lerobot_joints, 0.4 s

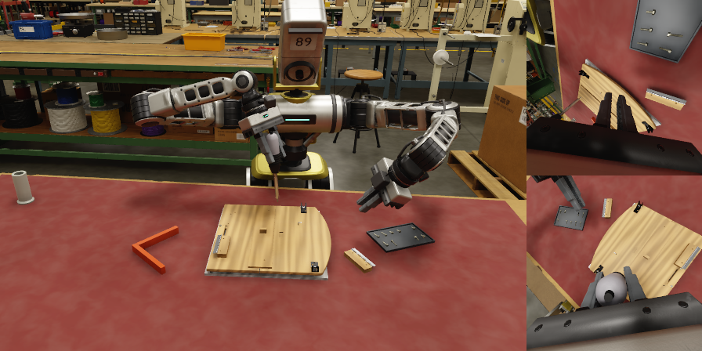R joints 109 48 -74 126 -78 80 -140, 365 -80 201, 32 38 -87, 69 -72 -7, 33. L joints 105 35 -105 70 -39 90 -43, 477 136 115, -35 -50 -79, 88 12 -47, 10. Torso joints 228. Base. Camera 1408 -137 628, -91 2 -42, 2 100 0
{"right_j1.pos": 108.7, "right_j2.pos": 48.0, "right_j3.pos": -74.2, "right_j4.pos": 125.7, "right_j5.pos": -77.6, "right_j6.pos": 80.4, "right_j7.pos": -140.0, "right_grip.pos": 30, "left_j1.pos": 104.7, "left_j2.pos": 35.4, "left_j3.pos": -104.5, "left_j4.pos": 69.6, "left_j5.pos": -39.0, "left_j6.pos": 90.4, "left_j7.pos": -43.0, "left_grip.pos": 9, "t1.pos": 228.3, "forward.pos": 0.0, "left.pos": 0.0, "turn_left.pos": 0.0}

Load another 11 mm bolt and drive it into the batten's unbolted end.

{"right_j1.pos": 108.1, "right_j2.pos": 48.4, "right_j3.pos": -75.9, "right_j4.pos": 130.5, "right_j5.pos": -78.6, "right_j6.pos": 83.4, "right_j7.pos": -139.2, "right_grip.pos": 21, "left_j1.pos": 116.6, "left_j2.pos": 41.1, "left_j3.pos": -118.0, "left_j4.pos": 86.9, "left_j5.pos": -48.2, "left_j6.pos": 80.6, "left_j7.pos": 3.3, "left_grip.pos": 9, "t1.pos": 230.8, "forward.pos": -0.1, "left.pos": 0.0, "turn_left.pos": 0.0}
